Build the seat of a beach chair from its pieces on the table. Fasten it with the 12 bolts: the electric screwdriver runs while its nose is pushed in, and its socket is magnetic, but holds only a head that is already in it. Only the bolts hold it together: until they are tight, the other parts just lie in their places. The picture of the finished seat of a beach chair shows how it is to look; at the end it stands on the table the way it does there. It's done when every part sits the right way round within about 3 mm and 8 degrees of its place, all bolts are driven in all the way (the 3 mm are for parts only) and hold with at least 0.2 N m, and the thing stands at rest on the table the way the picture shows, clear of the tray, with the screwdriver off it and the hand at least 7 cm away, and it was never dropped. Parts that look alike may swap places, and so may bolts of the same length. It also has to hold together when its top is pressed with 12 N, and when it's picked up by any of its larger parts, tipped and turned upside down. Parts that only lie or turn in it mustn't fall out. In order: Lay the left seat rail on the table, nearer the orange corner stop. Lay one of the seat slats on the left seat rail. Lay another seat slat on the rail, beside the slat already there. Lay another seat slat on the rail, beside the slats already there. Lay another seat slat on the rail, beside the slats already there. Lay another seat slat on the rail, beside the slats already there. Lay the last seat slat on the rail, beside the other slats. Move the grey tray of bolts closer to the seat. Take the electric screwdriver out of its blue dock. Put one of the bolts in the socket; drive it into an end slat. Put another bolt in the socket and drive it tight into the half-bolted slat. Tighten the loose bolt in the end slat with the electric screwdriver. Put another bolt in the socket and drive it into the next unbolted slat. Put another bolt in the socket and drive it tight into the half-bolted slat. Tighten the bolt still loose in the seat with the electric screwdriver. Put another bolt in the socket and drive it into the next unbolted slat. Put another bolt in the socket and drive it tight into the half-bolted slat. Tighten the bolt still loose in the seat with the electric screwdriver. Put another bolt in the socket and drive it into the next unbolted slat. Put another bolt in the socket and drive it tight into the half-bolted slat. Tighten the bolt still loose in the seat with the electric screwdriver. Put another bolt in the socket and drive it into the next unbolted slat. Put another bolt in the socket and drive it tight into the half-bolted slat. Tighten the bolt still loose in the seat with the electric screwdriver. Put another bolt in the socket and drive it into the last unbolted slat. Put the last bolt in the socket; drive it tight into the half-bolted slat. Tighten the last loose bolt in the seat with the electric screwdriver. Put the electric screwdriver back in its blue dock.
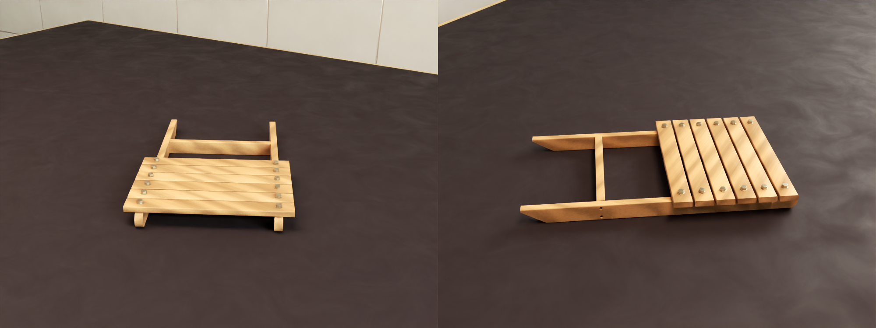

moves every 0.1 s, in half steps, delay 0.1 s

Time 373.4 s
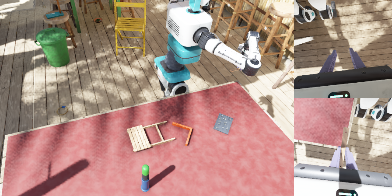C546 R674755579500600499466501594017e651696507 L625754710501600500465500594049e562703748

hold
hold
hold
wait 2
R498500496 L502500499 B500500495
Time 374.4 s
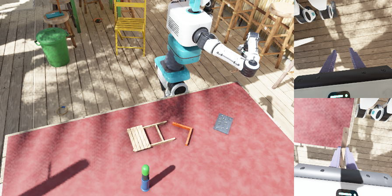C546 R672755574500600499471501596017e647695503 L630754706501600500469501595049e569704748

R504500516 L486500512500496500500 B487500501
R503498514499496498500 L486498508 B478500500
R501498506 L490498503 B469500500
B461500500
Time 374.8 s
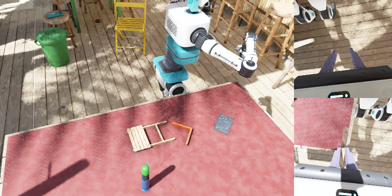C546 R668755574500600499470501595017e643696503 L624754706501600500468500595049e562703747

B453500500
B447500500
B442500500
B438500500
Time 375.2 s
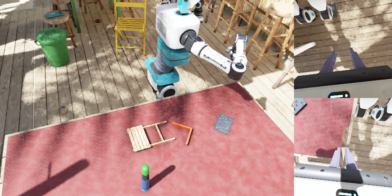C546 R649755568500600499470501595017e624696497 L604754699501600500468500595049e543703740

B435500499
B433500499
B432500500
B432500500
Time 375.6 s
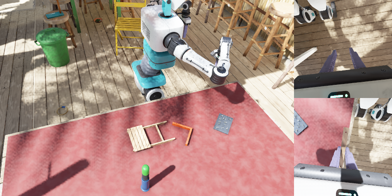C546 R622755559500600499470501595017e597696487 L577754690501600500469500595049e516703731

B434500500
B437500500
B441500500
B447500500
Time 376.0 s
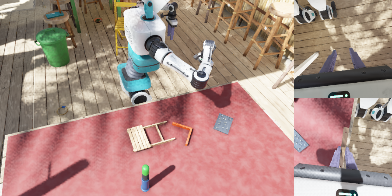C546 R594755549501600499470501595017e569696478 L549754681501600500469500595049e488703722

B453500500
B460500500
B467500500
B476500500
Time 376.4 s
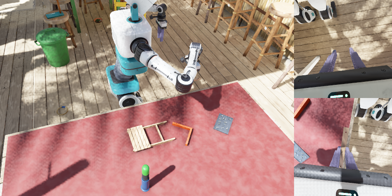C546 R573755543501600499470501595017e548696471 L529754674501600500469500595049e468703715

B485500500
B494500499
R502502499 L504500500 B499500497
R499502494501502502500 L507500496 B500500492
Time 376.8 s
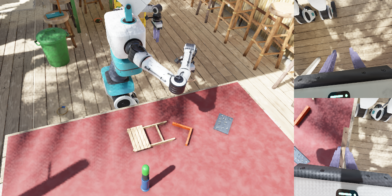C546 R566755540501600499470501595017e541696469 L522754672501600500469500595049e461703713

R495500487501504502500 L511500491500502500500 B500500485
R492498482500504500500 L516500487500506500500 B500500477
R490500478500506500500 L517500486500506500500 B500500471
R490502478500506500500 L518500483500506500500 B499500465
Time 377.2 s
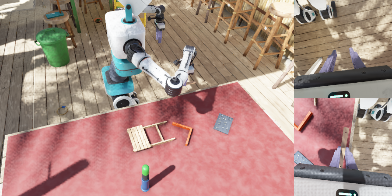C546 R564755533500600499476501597017e534695463 L529754667501600499475501597049e470704712

R489500481500506500500 L516500484502506499500 B499500459
R489498481500506500500 L516500484502506499500 B500500453
R489500481500506500500 L515500485500506500500 B500500448
R489500483500504500500 L512500484 B500500443
